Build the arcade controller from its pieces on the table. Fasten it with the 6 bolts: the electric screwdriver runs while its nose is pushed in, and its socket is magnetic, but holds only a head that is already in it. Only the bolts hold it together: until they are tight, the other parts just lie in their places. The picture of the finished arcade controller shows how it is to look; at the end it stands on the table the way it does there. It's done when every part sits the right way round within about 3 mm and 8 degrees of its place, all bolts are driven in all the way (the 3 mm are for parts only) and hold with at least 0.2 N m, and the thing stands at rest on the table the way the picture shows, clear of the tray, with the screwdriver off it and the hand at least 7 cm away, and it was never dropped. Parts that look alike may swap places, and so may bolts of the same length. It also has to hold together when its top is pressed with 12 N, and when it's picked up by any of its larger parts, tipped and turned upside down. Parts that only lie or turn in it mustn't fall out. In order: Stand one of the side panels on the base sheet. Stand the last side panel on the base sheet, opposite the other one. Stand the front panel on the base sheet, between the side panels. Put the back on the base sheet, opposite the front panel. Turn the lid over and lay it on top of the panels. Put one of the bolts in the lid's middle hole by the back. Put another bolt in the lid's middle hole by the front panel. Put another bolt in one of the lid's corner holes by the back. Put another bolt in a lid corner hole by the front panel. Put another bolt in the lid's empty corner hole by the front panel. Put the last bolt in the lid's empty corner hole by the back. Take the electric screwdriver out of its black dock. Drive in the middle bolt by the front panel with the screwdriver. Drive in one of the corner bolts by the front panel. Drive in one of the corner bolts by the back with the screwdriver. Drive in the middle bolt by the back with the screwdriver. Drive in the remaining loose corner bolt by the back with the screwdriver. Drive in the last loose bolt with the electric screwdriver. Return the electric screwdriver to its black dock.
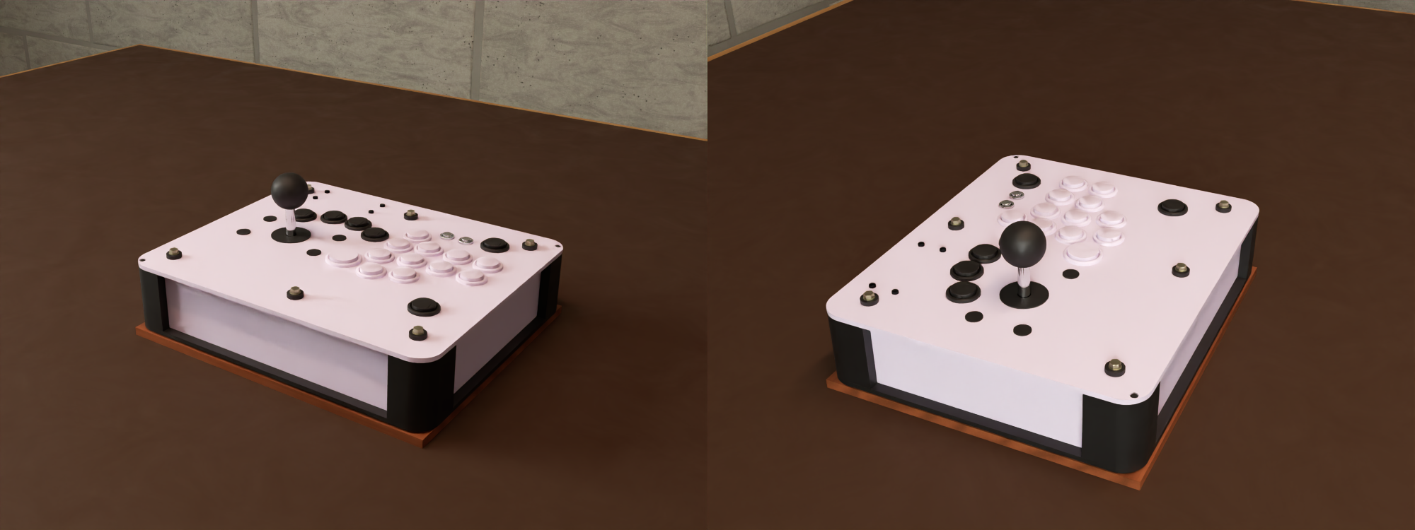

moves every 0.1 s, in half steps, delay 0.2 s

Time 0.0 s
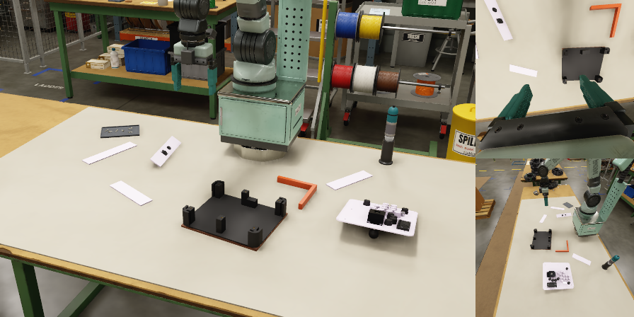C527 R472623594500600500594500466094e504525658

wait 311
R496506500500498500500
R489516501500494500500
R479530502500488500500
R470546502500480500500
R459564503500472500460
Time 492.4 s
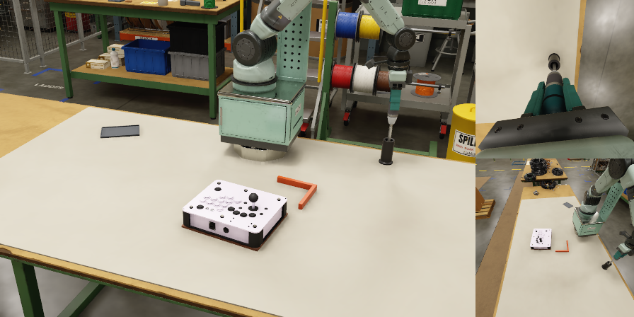C527 R631659655505600499522500598033e568544652

R498552501
R498542501
R500530500
R500520500
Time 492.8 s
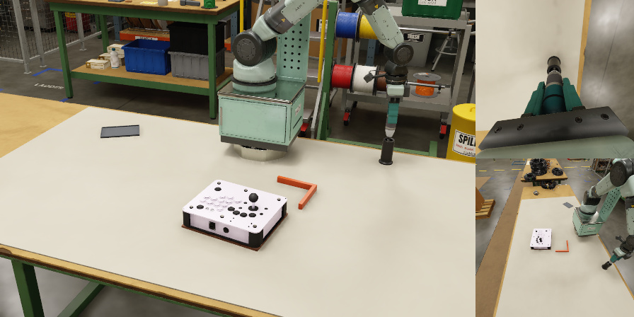C527 R631671655505600499522500598033e574550651

R500512500
hold
R500500500
hold
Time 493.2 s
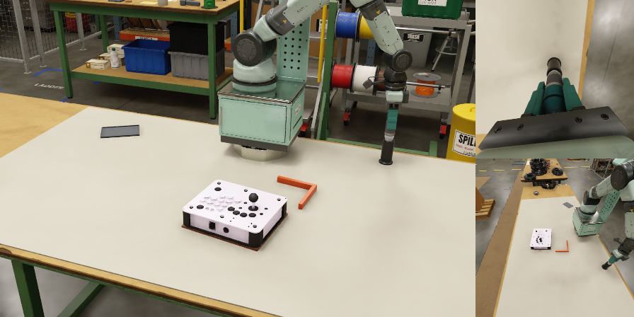C527 R631675655505600499522500598033e577552651

hold
hold
hold
hold
R500500500500500500523
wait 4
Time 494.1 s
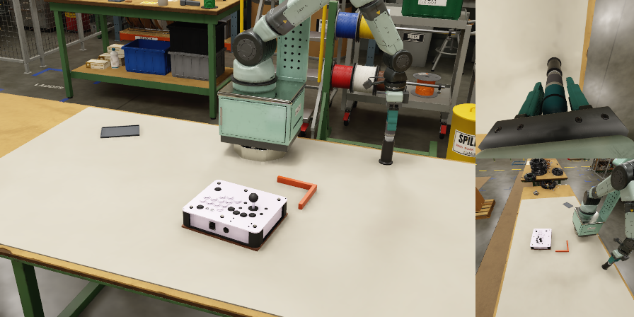C527 R631675655505600499522500598053e577553651

hold
R500498500
R500490500
R500478500
R500466500
R500454500
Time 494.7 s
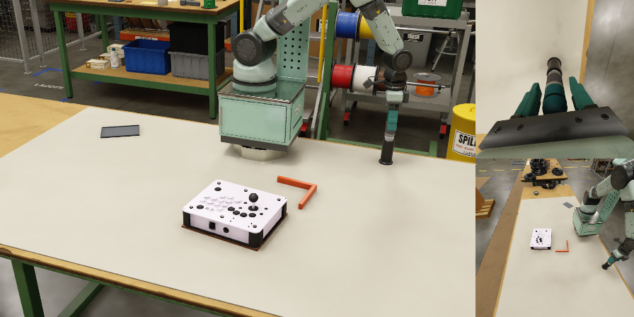C527 R631674655505600499522500598056e577552651

R497440499
R497432499
R500432500
R502440499
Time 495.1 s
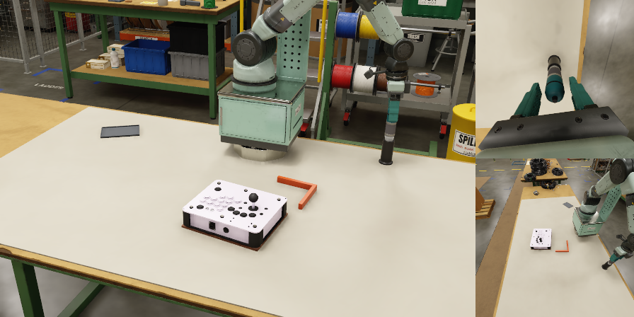C527 R631664655505600499522500598056e572547651

R503452501e476484497
R500464500
hold
R500496500
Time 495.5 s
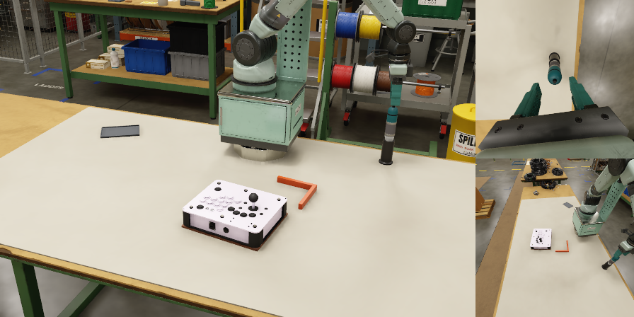C527 R631651655505600499521500598056e565541652

hold
hold
hold
hold
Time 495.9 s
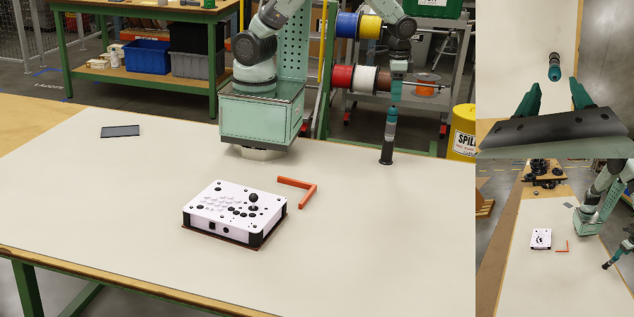C527 R631649655505600499522500598056e564541652

hold
hold
hold
hold
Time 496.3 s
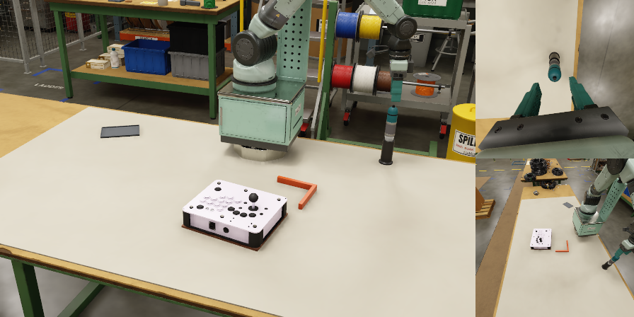C527 R631649655505600499522500598056e564541652

hold
hold
hold
hold
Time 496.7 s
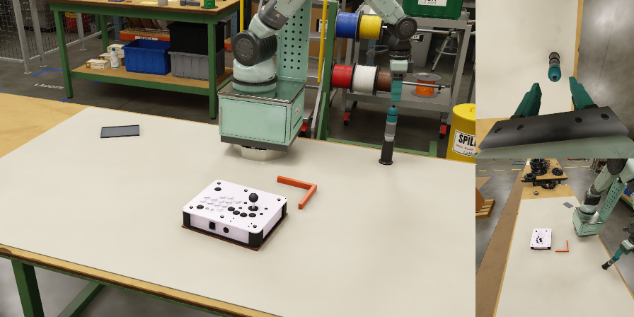C527 R631649655505600499522500598056e564541652

done
